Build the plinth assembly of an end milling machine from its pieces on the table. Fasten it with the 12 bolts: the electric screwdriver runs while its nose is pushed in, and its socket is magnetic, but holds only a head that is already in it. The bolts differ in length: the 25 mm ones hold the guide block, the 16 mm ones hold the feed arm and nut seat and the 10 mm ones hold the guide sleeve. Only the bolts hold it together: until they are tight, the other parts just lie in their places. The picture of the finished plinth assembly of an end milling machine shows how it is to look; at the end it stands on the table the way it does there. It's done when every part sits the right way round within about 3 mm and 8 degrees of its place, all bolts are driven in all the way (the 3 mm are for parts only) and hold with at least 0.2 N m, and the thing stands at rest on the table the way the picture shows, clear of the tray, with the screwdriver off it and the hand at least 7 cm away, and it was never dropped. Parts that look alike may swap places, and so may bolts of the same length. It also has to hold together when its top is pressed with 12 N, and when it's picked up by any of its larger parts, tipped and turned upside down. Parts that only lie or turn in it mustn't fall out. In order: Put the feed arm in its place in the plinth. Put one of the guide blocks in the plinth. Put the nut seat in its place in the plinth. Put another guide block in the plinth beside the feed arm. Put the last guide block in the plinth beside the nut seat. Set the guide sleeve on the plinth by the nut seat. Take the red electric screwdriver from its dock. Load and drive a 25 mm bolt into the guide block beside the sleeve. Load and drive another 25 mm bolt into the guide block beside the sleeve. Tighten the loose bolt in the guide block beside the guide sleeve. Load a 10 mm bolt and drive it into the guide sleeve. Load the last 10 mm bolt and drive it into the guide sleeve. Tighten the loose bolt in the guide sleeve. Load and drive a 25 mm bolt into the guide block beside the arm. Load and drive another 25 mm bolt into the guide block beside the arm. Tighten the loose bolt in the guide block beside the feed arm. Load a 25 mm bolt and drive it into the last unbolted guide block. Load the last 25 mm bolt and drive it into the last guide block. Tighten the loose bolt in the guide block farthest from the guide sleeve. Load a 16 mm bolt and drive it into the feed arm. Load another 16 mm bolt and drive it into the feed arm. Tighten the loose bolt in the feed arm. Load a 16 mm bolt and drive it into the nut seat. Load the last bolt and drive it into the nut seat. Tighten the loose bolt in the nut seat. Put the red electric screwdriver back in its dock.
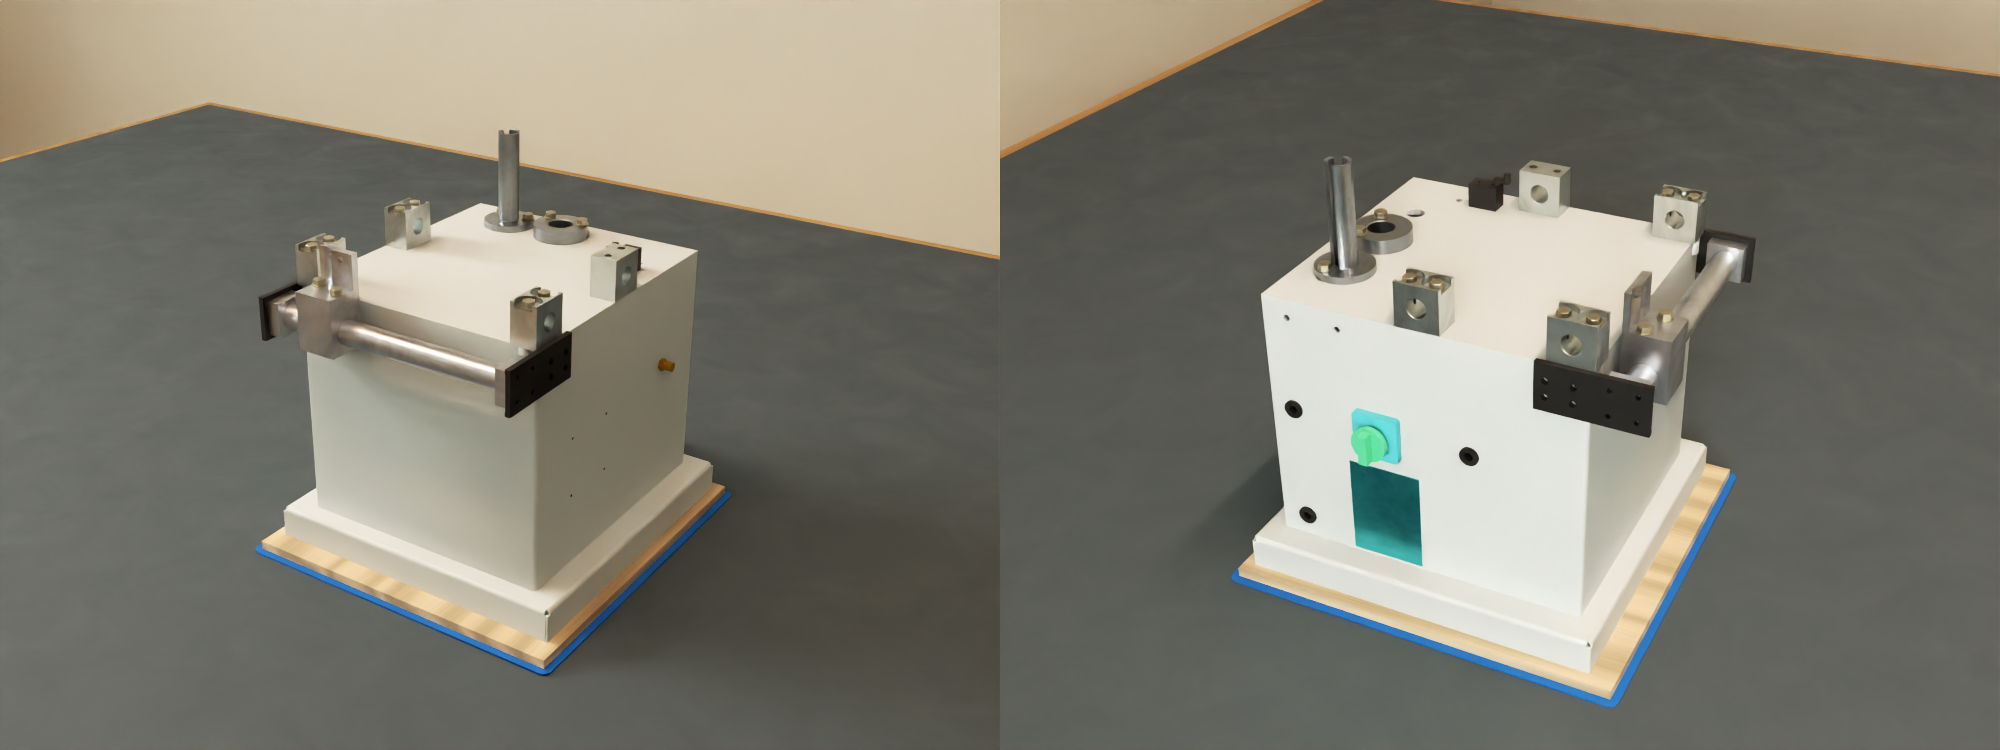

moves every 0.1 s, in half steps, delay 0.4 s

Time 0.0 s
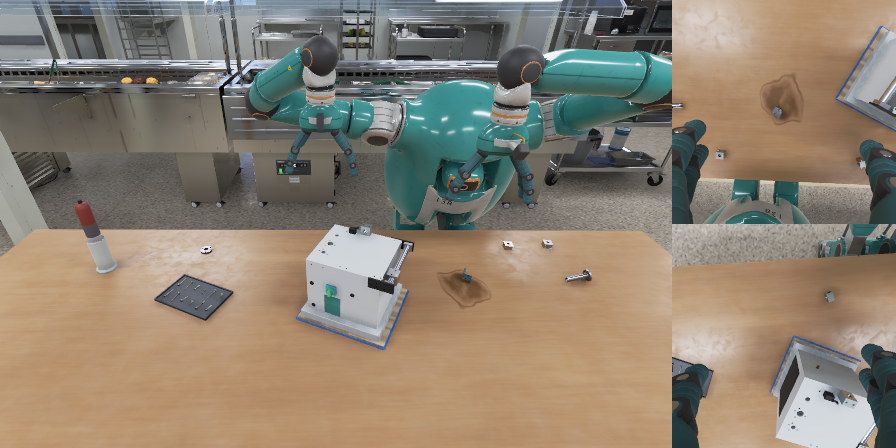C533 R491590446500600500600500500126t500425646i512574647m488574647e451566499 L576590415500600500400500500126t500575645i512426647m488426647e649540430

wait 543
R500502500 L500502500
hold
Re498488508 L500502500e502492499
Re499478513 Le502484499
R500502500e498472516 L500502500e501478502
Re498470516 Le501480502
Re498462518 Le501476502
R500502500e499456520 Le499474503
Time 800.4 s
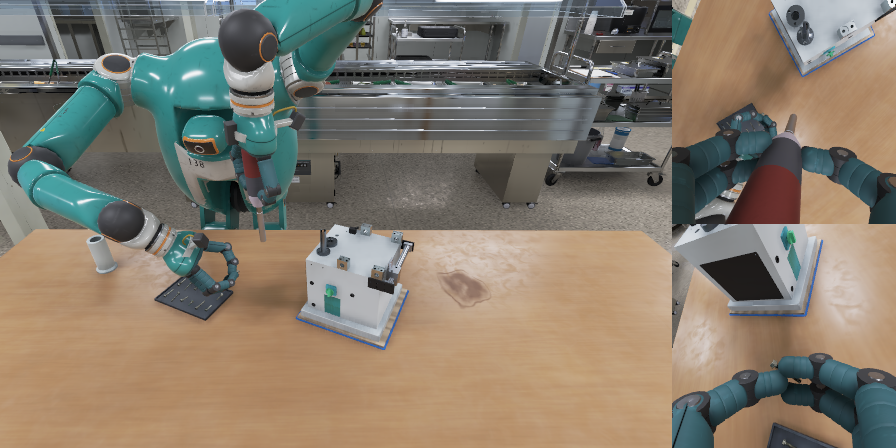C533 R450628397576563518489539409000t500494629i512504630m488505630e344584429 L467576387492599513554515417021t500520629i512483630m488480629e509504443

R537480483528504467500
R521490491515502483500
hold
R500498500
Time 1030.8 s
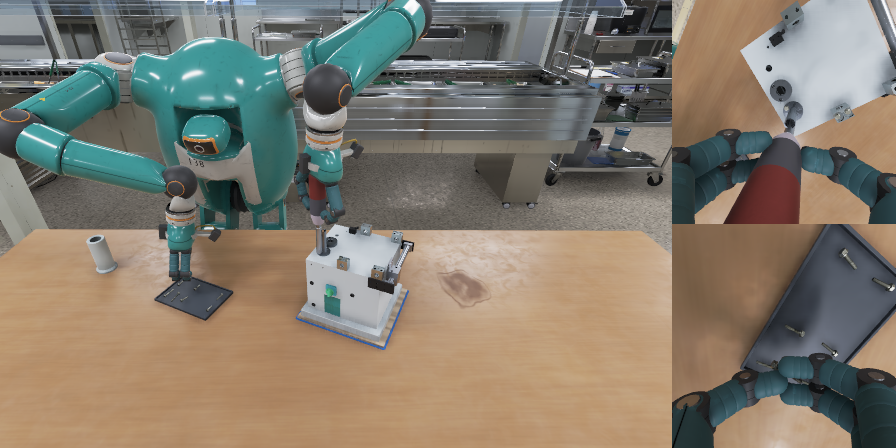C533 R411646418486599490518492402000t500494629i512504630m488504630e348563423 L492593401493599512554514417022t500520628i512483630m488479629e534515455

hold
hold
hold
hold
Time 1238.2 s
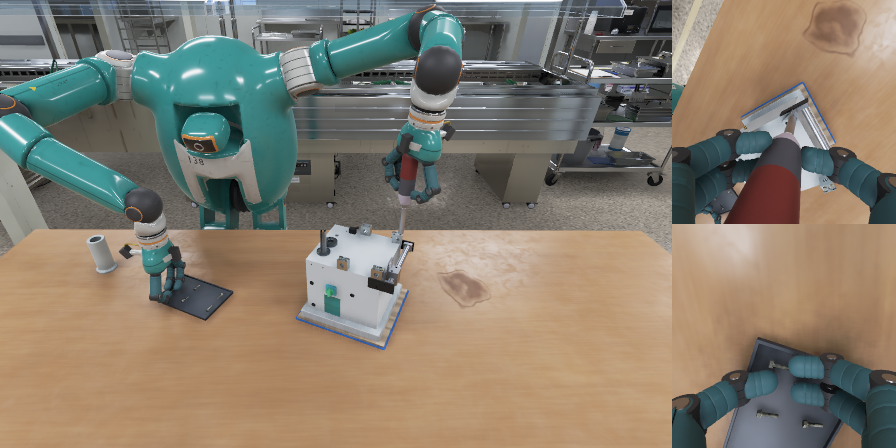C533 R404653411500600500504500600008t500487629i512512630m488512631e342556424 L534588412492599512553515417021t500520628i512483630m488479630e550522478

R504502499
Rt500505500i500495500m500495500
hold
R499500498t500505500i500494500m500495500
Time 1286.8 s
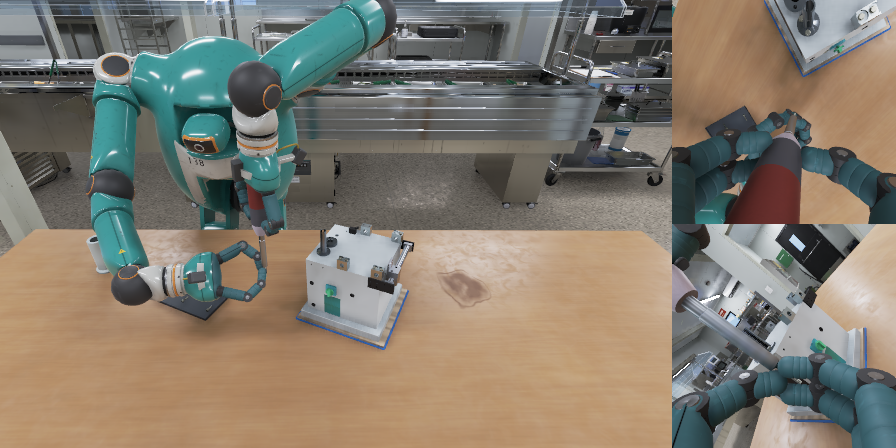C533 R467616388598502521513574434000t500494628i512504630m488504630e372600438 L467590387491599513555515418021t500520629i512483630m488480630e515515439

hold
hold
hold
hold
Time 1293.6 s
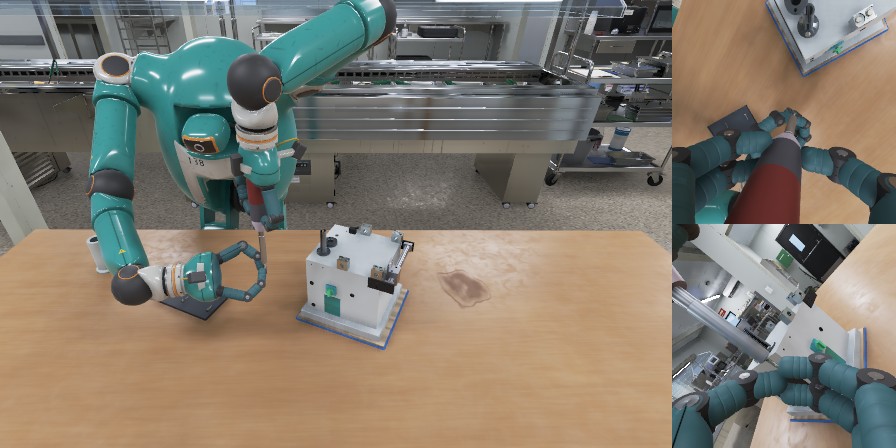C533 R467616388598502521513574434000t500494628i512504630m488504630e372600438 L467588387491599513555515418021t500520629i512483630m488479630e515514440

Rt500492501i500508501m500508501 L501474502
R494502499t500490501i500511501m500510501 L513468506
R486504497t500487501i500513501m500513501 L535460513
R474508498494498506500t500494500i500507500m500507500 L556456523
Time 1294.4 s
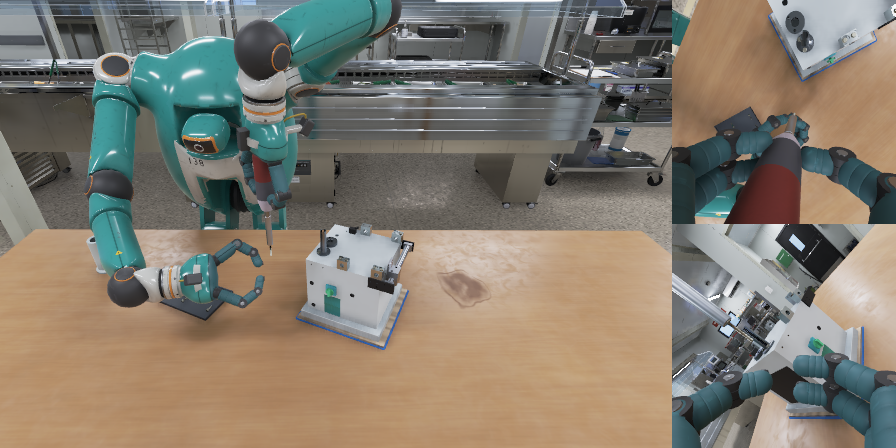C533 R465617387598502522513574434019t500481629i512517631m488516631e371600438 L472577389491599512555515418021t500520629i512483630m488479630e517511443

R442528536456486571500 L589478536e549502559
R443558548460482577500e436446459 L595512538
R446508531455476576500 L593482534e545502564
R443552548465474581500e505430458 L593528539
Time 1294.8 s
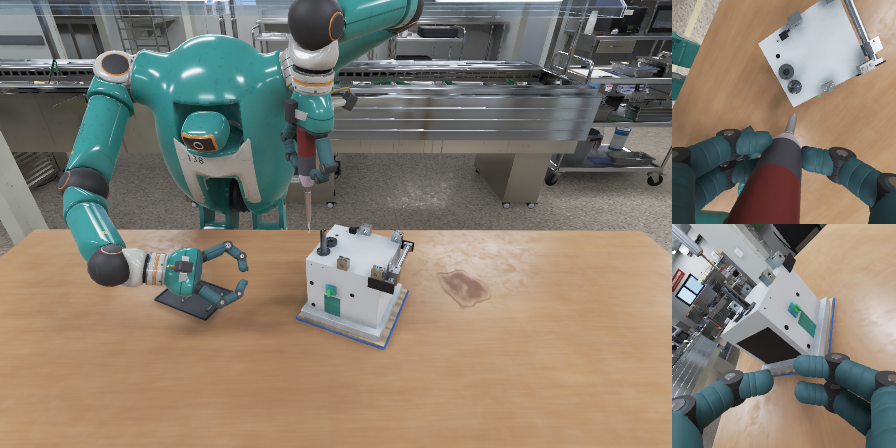C533 R454621391589541520493556417013t500484629i512515631m488515630e353595437 L492566397491599511554514417021t500520629i512483630m488480630e532509458

R450522533464470579500 L587512536e538516556
R451546538474472575500 L586538534
R461530528477474563500 L579532529
R471534524487482545500 L562540524
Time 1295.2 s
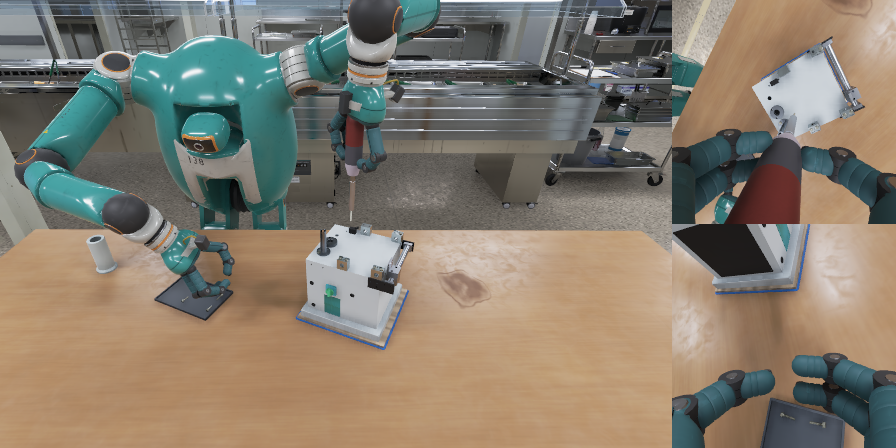C533 R440632400549586511484521404013t500484629i512514631m488514630e345580429 L512568405491599512554515417021t500520629i512483630m488480630e543513469

R486526514494490523500 L536538514
R493514504499496510500 L514530507
R498506501 L504520502
R500502500500500500500 L500510500
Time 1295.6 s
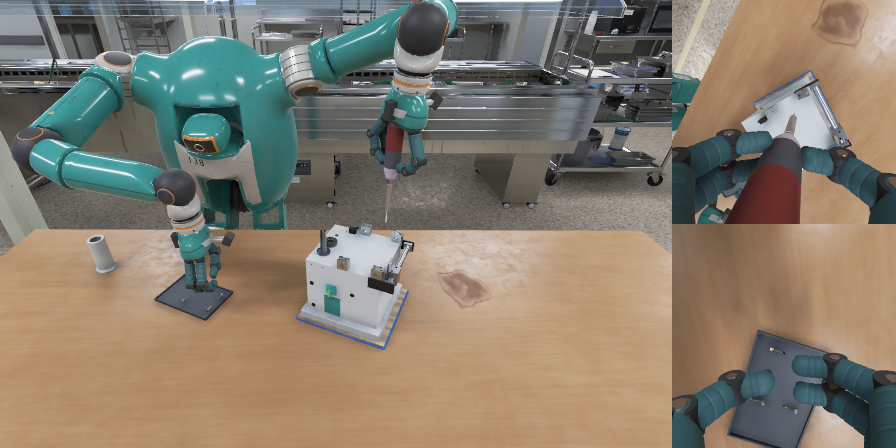C533 R430642407504600500496500400013t500484629i512514631m488514630e356572424 L529576412491599513554516417021t500520629i512483630m488480630e549519478

hold
hold
hold
hold
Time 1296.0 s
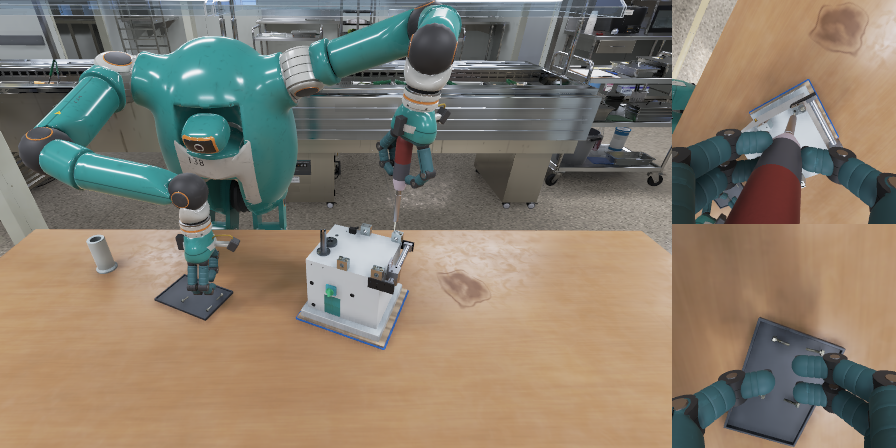C533 R429644407500600500498500400013t500484629i512514631m488514630e358572424 L531581413492599513554516417021t500520629i512483630m488480630e550521479

Lm500510495
hold
hold
hold
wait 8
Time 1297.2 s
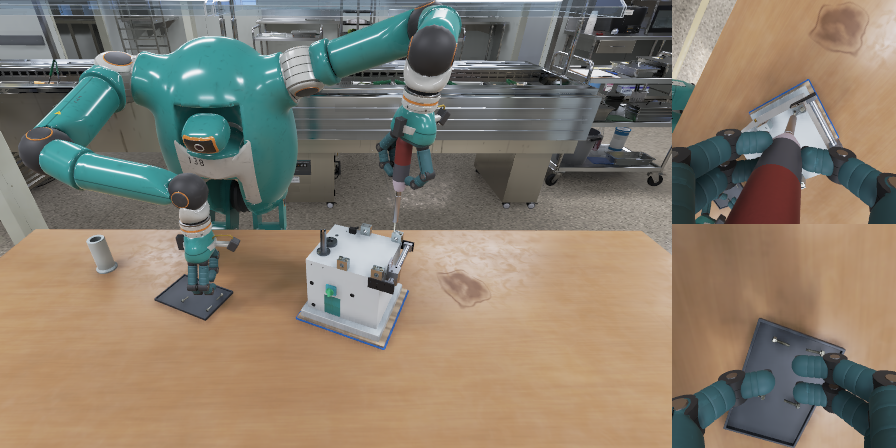C533 R429644407500600500498500400013t500484629i512514631m488514630e358572424 L531581413492599513554516417021t500520629i512483630m488480630e550521479

hold
hold
hold
hold
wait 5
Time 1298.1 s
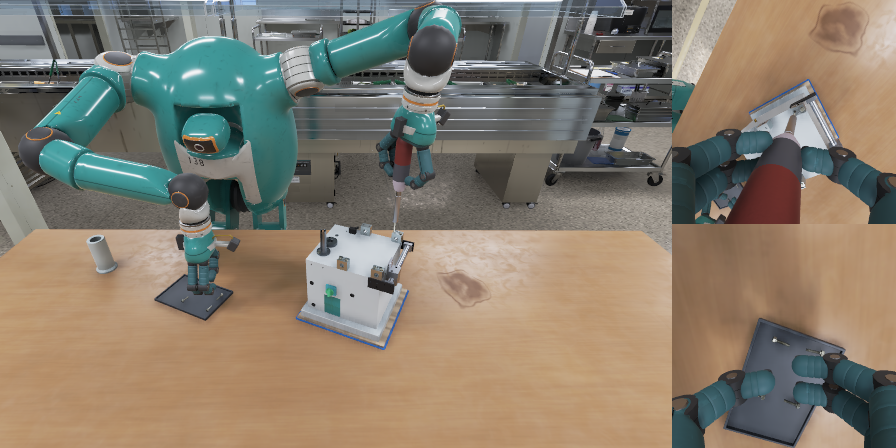C533 R429644407500600500498500400013t500484629i512514631m488514630e358572424 L531581413492599513554516417021t500520629i512483630m488480630e550521479

hold
hold
hold
hold
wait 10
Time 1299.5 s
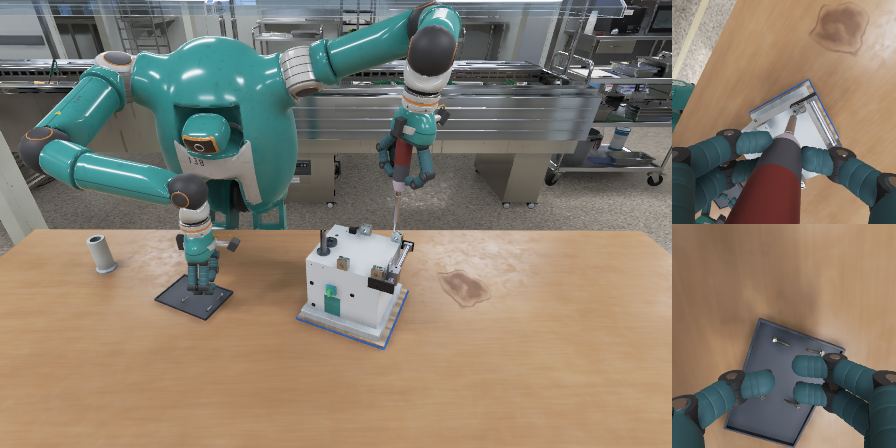C533 R429644407500600500498500400013t500484629i512514631m488514630e358572424 L531581413492599513554516417021t500520629i512483630m488480630e550521479

hold
hold
hold
hold
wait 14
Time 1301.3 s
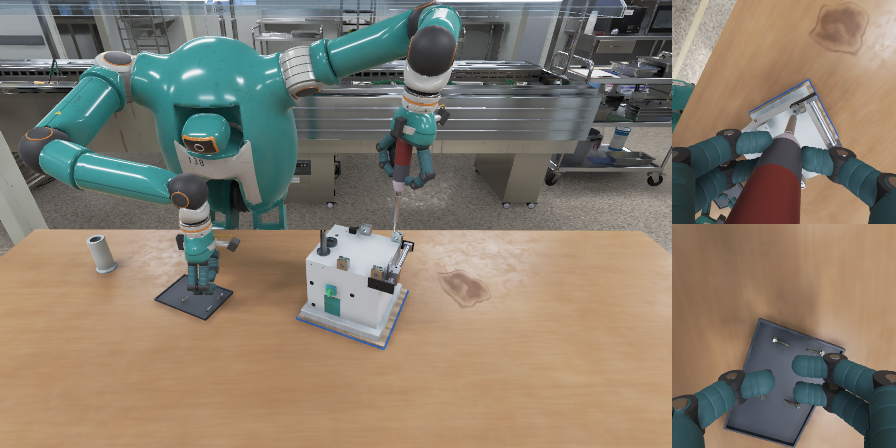C533 R429644407500600500498500400013t500484629i512514631m488514630e358572424 L531581413492599513554516417021t500520629i512483630m488480630e550521479

hold
hold
hold
hold
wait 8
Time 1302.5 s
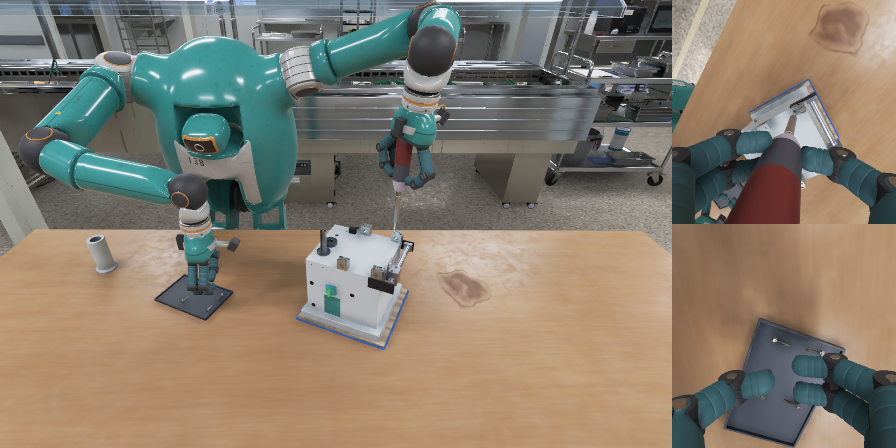C533 R429644407500600500498500400013t500484629i512514631m488514630e358572424 L531581413492599513554516417021t500520629i512483630m488480630e550521479

hold
hold
hold
hold
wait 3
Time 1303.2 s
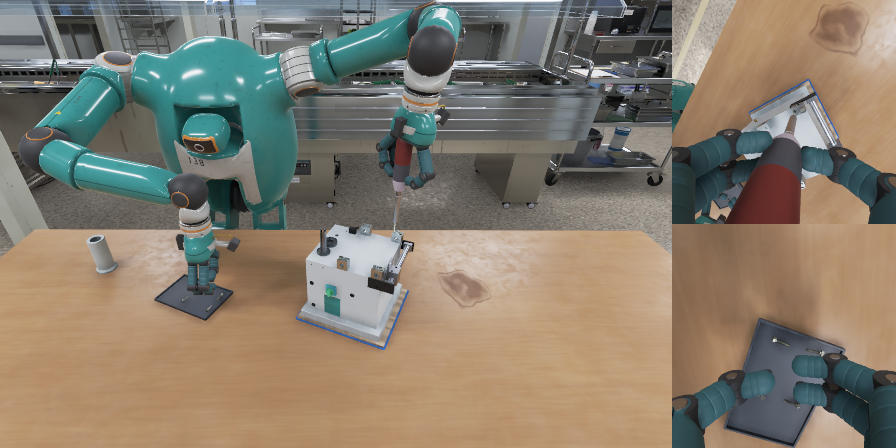C533 R429644407500600500498500400013t500484629i512514631m488514630e358572424 L531581413492599513554516417021t500520629i512483630m488480630e550521479

hold
hold
hold
hold
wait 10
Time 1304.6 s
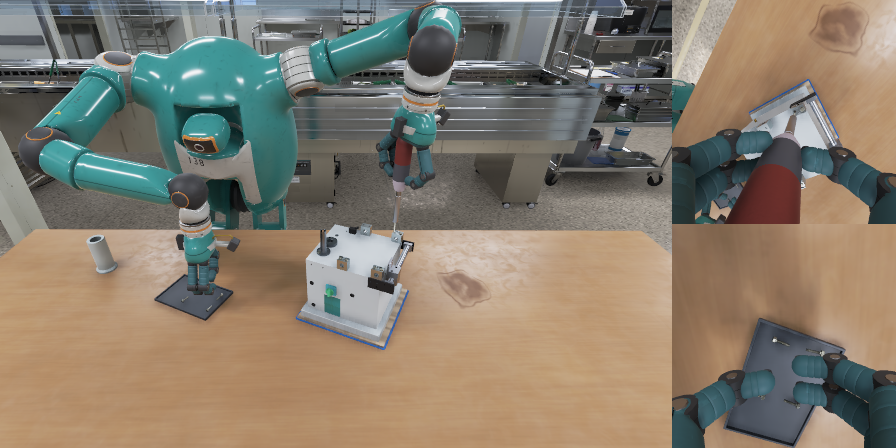C533 R429644407500600500498500400013t500484629i512514631m488514630e358572424 L531581413492599513554516417021t500520629i512483630m488480630e550521479

hold
L501500502
L504502502
L504502502
hold
L500500500
L500502500
L500504500
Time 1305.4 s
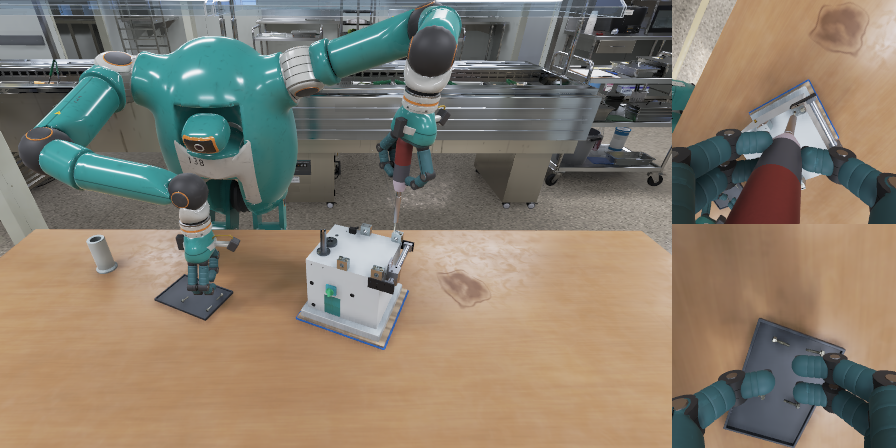C533 R429644407500600500498500400013t500484629i512514631m488514630e358572424 L532582413492599513554516417021t500520629i512483630m488480630e550521479

L500506500
L500508500
L500508500
L501506497
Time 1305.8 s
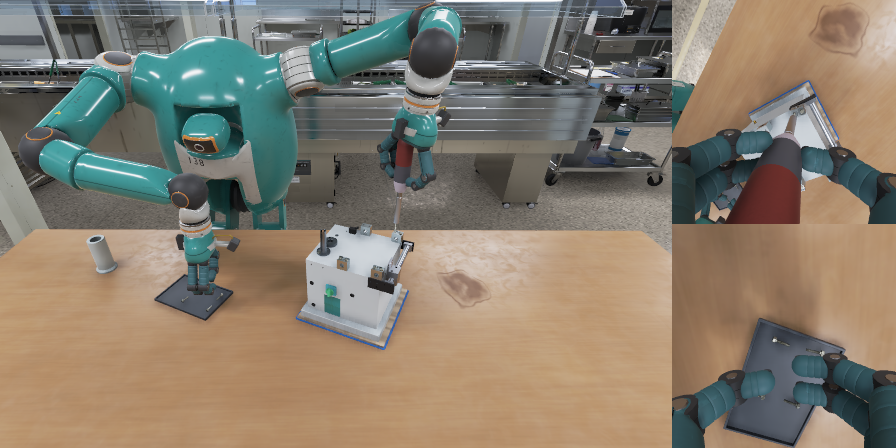C533 R429644407500600500498500400013t500484629i512514631m488514630e358572424 L532582413492599513554516417021t500520629i512483630m488480630e550521479

L501506497
L500508500
L500508500
L500506500
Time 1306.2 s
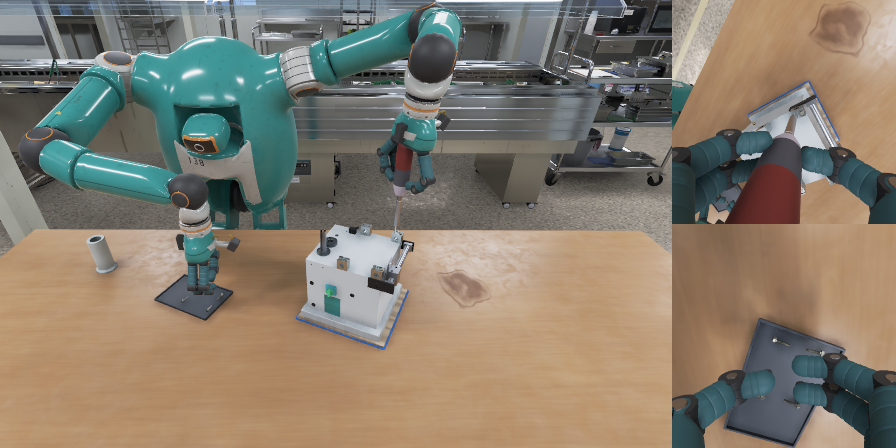C533 R429644407500600500498500400013t500484629i512514631m488514630e358572424 L532584413492599513554516417021t500520629i512483630m488480630e550521479

hold
hold
L499500498
L501500497
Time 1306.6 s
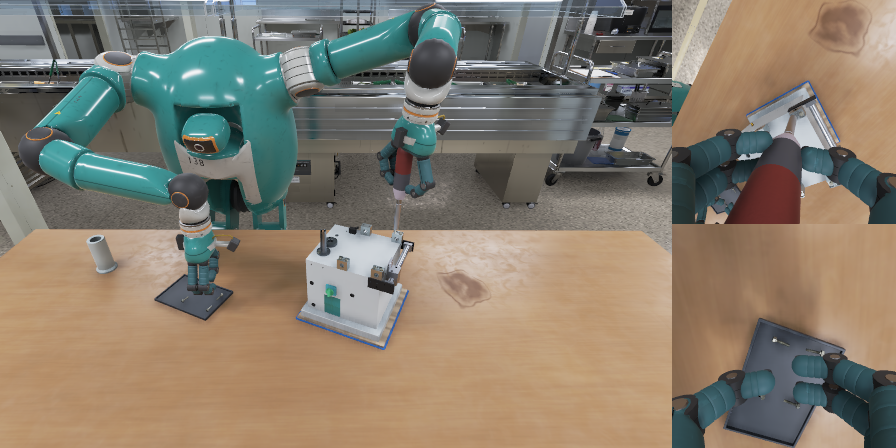C533 R429644407500600500498500400013t500484629i512514631m488514630e358572424 L532586413492599513554516417021t500520629i512483630m488480630e550522478

L502500499
L503500501
L501500504
L498502504
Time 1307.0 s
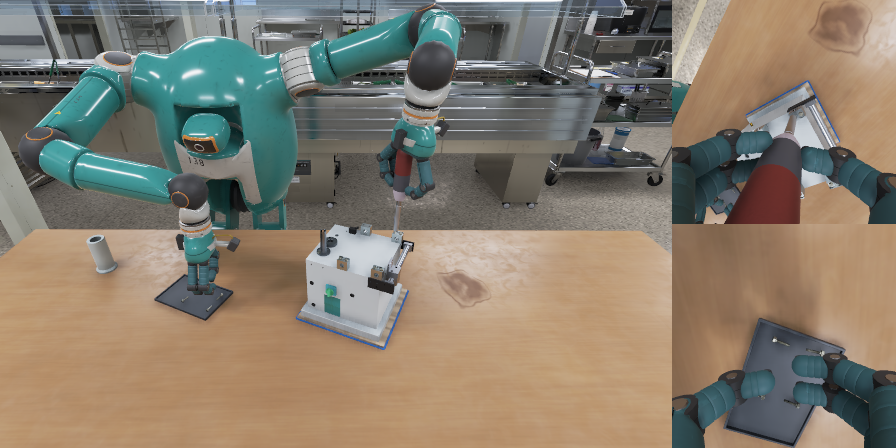C533 R429644407500600500498500400013t500484629i512514631m488514630e358572424 L532587413492599513554516417021t500519629i512483630m488480630e550522478

L496502501
L498502497
hold
L503502498
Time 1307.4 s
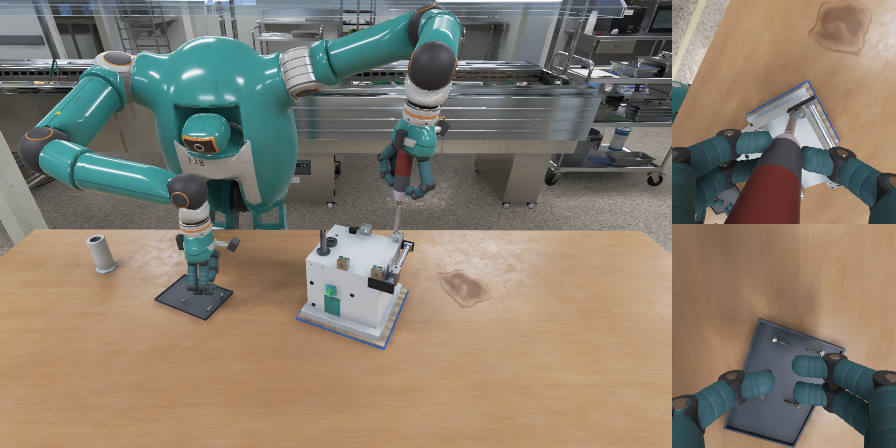C533 R429644407500600500498500400013t500484629i512514631m488514630e358572424 L532587413492599513554516417021t500520629i512483630m488480630e551522479

L504502499
L503502501
L501502502
L499502503
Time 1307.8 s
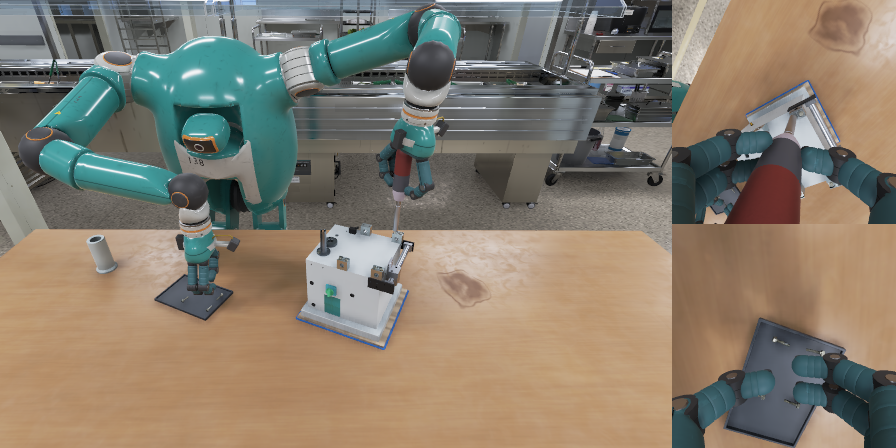C533 R429644407500600500498500400013t500484629i512514631m488514630e358572424 L532587413492599513554516417021t500519629i512483630m488479630e550522478

hold
hold
hold
hold
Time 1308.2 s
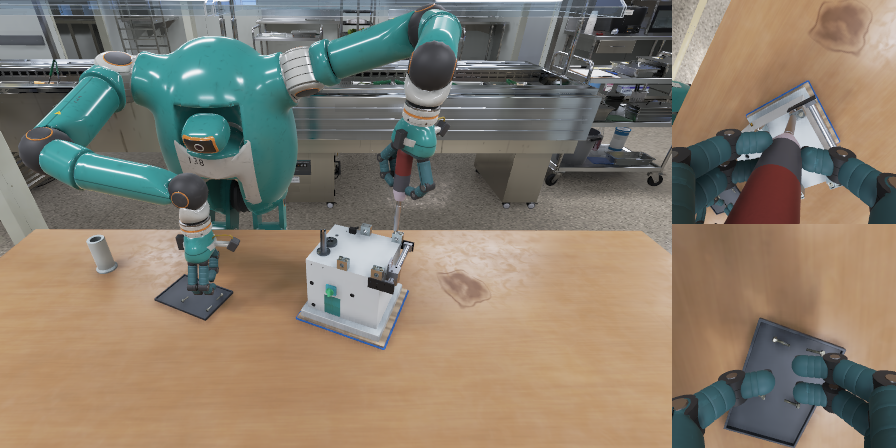C533 R429644407500600500498500400013t500484629i512514631m488514630e358572424 L532587413492599513554516417021t500519629i512483630m488480630e550522478

hold
hold
hold
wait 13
Lm500510494
